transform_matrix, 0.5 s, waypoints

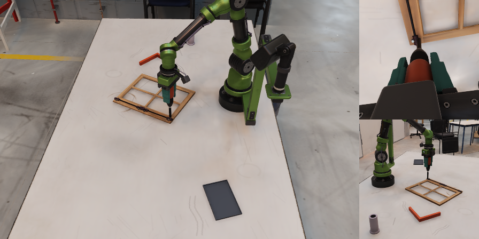R 306 142 134, 0 0 -100, -45 -89 0, 37. Camera 219 1229 1043, 3 -72 -69, -100 -4 -1
matrix: 0.892 -0.453 0.001 0.306 -0.453 -0.892 0.004 0.142 -0.001 -0.004 -1.000 0.134; gripper: 0.037

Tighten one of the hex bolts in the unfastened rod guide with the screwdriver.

matrix: 0.892 -0.453 0.004 0.306 -0.453 -0.892 0.005 0.142 0.001 -0.006 -1.000 0.126; gripper: 0.000
